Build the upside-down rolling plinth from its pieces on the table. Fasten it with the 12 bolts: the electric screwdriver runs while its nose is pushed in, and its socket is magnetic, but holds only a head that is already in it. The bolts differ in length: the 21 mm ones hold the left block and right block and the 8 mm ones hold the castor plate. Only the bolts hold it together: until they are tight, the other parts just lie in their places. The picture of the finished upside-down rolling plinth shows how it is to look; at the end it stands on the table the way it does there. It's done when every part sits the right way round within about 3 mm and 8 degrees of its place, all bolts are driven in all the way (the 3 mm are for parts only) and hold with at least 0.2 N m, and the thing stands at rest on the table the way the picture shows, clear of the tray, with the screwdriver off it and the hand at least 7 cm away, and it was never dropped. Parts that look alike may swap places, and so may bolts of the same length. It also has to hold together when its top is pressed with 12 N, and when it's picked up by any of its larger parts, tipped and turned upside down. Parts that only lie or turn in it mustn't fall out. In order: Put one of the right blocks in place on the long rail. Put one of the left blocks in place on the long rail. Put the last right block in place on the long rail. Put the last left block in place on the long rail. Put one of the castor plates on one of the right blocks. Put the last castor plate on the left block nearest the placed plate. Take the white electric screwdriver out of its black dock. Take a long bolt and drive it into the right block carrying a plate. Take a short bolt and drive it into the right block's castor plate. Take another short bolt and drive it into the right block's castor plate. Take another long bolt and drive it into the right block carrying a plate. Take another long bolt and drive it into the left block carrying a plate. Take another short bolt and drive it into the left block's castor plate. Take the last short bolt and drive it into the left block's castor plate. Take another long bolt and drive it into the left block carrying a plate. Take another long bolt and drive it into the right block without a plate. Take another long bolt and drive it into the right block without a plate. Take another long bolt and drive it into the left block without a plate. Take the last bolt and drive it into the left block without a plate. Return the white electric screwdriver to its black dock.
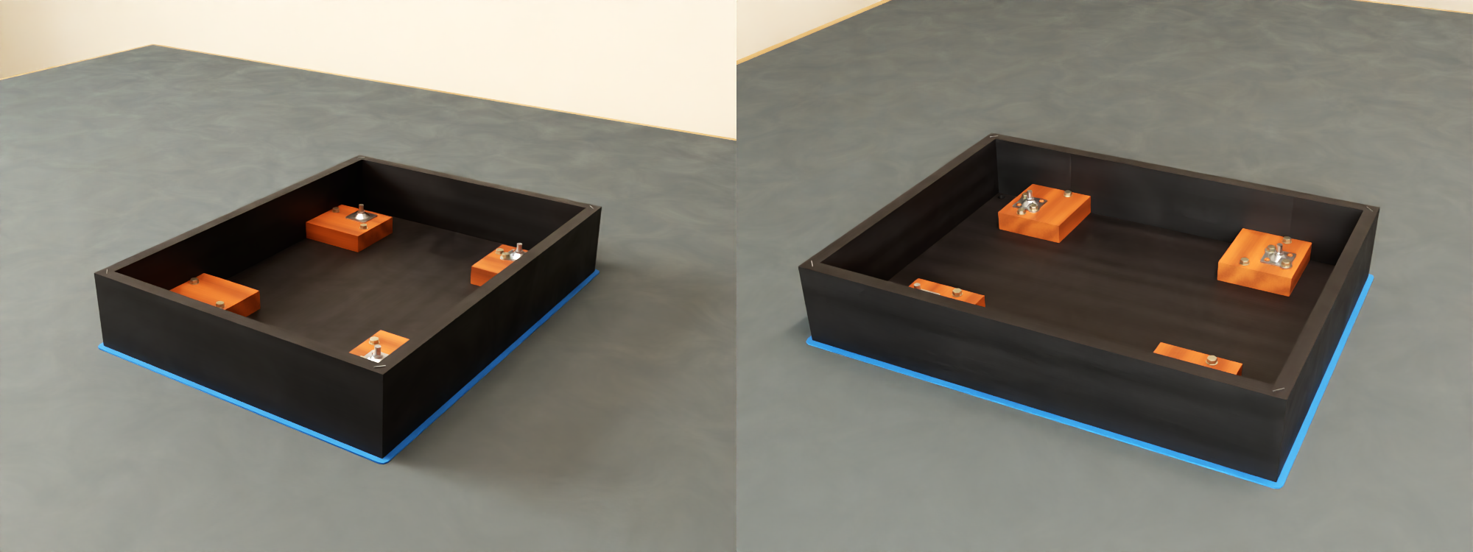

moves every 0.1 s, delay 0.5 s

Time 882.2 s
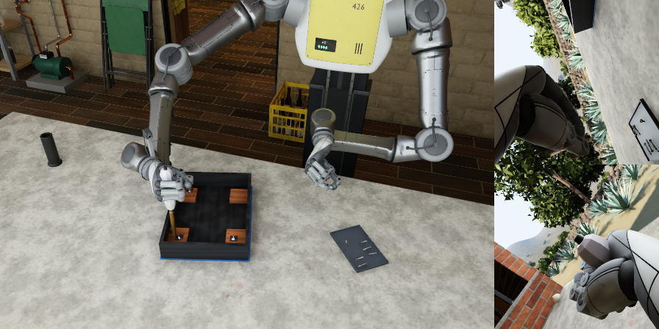C536 R470658448597496478478496403000t523566614i522544569m506544569r489540564e444629561 L562684476550533420584505555000t519454623i521446623m507453572r489455564e641673515

Lt501487494i502511494r500499498
Lt501489495i501509495m500500499r500500499
Rm501504496 Lt501490495m500500501
Lt501489495r500501501
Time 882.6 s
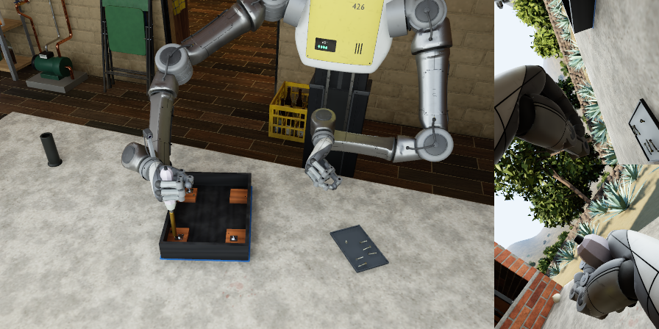C536 R470659448597496478478496403000t523566614i522544569m505544569r489540564e444629561 L562684476550533420584505555000t519454622i520446623m507453574r489456565e641673515

Lt501488494i502510494r500500501
Lt501487494i502511494
Lt501487494
Lt501488495i500510495
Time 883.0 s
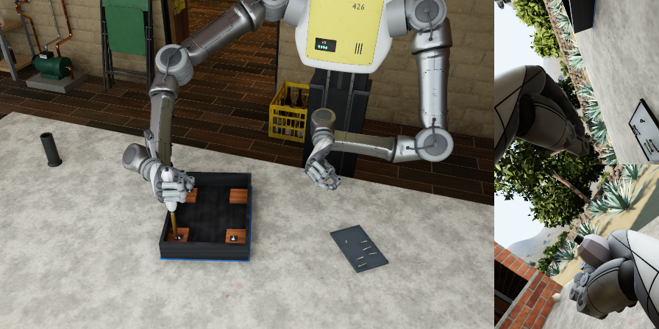C536 R470659448597496478478496403000t523566614i522544569m505544569r489540564e444629561 L562684476550533420584505555000t519454622i520446623m507453572r489455564e641673515

Lt501490495i500508495
Rr500507493 Lt501493497i499506497m500500501
Lt501495498i498504498m500500502r500500501
Ri501507494 Lt501489495i500509495
Lt501490496i501508496
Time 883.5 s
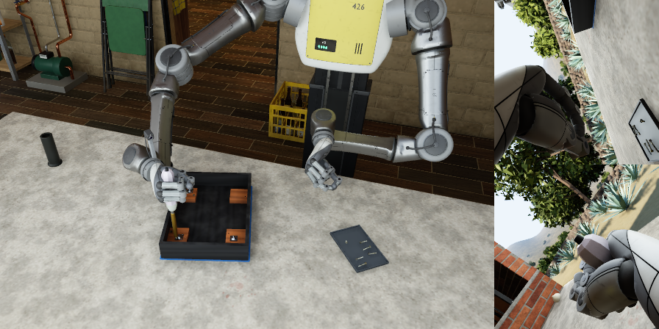C536 R470659448597496478478496403000t523566614i522544569m506544569r489540564e444629561 L562684476550533420584505555000t519454622i522446623m507453573r489455565e641673515

Lt501491496i501507496
Rm499504497 Lt501492496
Lt501492497i501506497
Lt501490495i502508495
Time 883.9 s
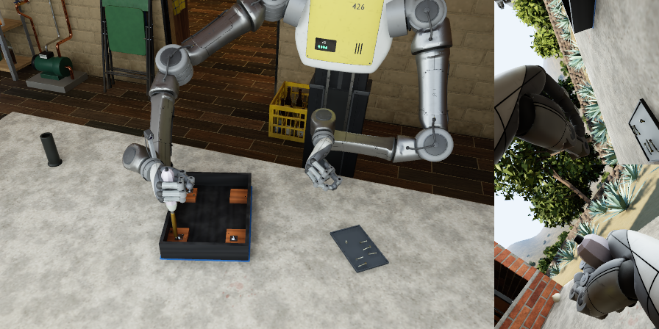C536 R470659448597496478478496403000t523566614i522545569m506544569r490540564e444629561 L562684476550533420584505555000t519454623i521446623m507453574r489455565e641673515

Lt501489495i502509495m500500499
Lt501490496i501508496
Lt501487494i501511494
Lt501489495i500509495r500500499
Rm501503496 Lt501492497i501506497
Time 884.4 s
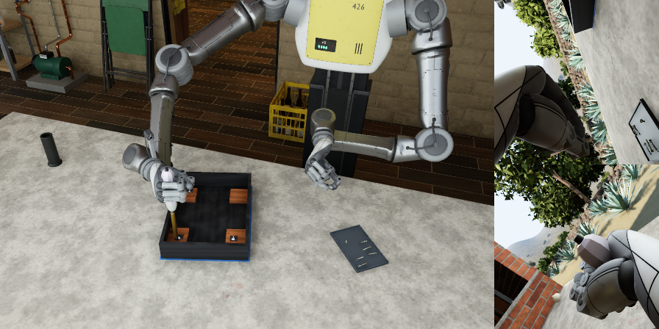C536 R470659448597496478478496403000t523566614i522545569m505544569r490540564e444629561 L562684476550533420584505555000t519454623i520446623m507453575r489455566e641673515

Rr499507493 Lt501491496i501507496r500501500
Lt501491496m500500501r500500501
Lt501492496
Lt501490496i502508496
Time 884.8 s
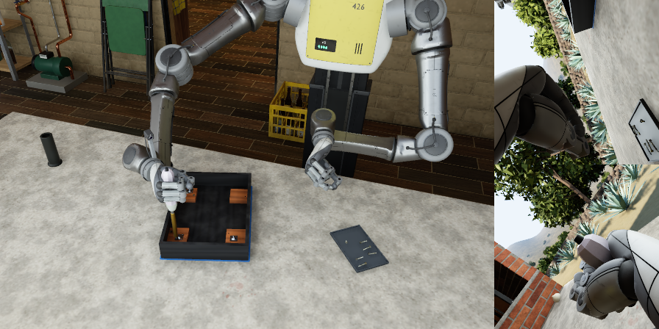C536 R470659448597496478478496403000t523566614i522545569m506544569r490540564e444629561 L562684476550533420584505555000t519454623i520446623m507453574r489455565e641673515

Ri500506493 Lt501489495i502509495
Lt501488495i502510495m500500499r500500499
Rm500504496 Lt501491496i500507496
Lt501493497i500506497m499500500
Lt501494497i500505497m500500501r500500501
Lt501491496i501507496
Lt501490495i501508495
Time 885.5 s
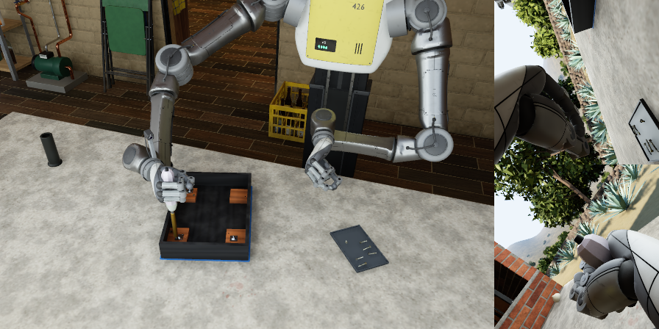C536 R470659448597496478478496403000t523566614i522545569m506543569r489540564e444629561 L562684476550533420584505555000t519454623i521446623m507453574r489455566e641673515

Lt501486494i502511494r500500499
Lt502486493i503512493m500500499
R502499500i501506494m499504497 Lt502485493
R502500500 Lt501489495i501509495
R502501501 Lt501488495i502510495
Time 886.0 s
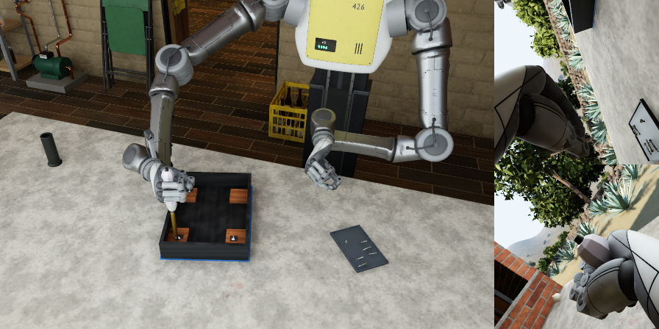C536 R470659448597496478478496403000t523566614i522545569m506544569r489540564e444629561 L562684476550533420584505555000t519454623i520446623m507453574r489455566e641673515

R502501501 Lt501488494i502510494
R502501501 Lt501489495i502509495
R501502501 Lt501490496i501508496
Rm501503496 Lt501488494i500510494
